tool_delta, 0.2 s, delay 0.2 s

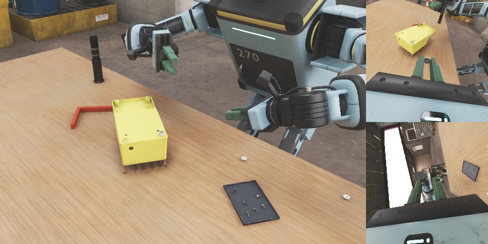R -27 359 917, 34 7 -94, -5 100 6, 28. L 126 433 778, -64 41 65, 71 -1 70, 16. Base. Camera 656, 0 51 86, 100 0 0

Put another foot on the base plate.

R498501506499501498500 L579492560500541500495 B500500500
